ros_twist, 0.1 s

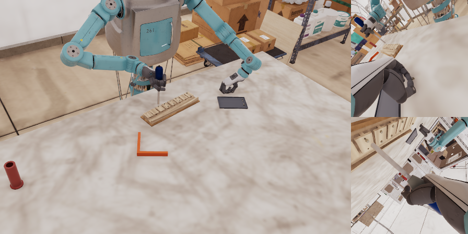R 506 -204 178, 94 -34 -2, 34 94 1, 0, tips 37 63 103, 19 34 73, 5 33 72. L 522 220 -4, 0 -1 -100, 30 95 -1, 0, tips 18 -40 106, 19 -53 107, 6 -43 71. Base. Camera 1548 -922 1060, -61 47 -64, 57 82 6

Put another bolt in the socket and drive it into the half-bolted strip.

right_twist: {linear: {x: 0.000, y: 0.000, z: 0.000}, angular: {x: 0.00, y: 0.00, z: 0.00}}
right_gripper: {position: 0.000}
right_thumb: {thumb_x: 0.000, thumb_y: 0.000, thumb_z: 0.000}
right_index: {index_x: 0.000, index_y: 0.000, index_z: 0.000}
right_middle: {middle_x: 0.000, middle_y: 0.000, middle_z: 0.000}
left_twist: {linear: {x: 0.000, y: 0.000, z: 0.000}, angular: {x: 0.00, y: 0.00, z: 0.00}}
left_gripper: {position: 0.000}
left_thumb: {thumb_x: 0.000, thumb_y: 0.000, thumb_z: 0.000}
left_index: {index_x: 0.000, index_y: 0.000, index_z: 0.000}
left_middle: {middle_x: 0.000, middle_y: 0.000, middle_z: 0.000}
cmd_vel: {linear: {x: 0.000, y: 0.000}, angular: {z: 0.00}}
